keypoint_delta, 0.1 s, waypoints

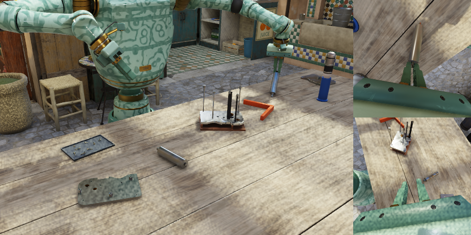R -148 327 1030, 64 77 -1, 39 -34 -85, 24. L 481 452 1523, 2 100 5, -93 0 37, 8. Base. Camera 553, 0 42 91, 100 0 0

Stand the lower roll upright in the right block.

R500500500500500500500500500 L478482444527489551513490556 B500500500
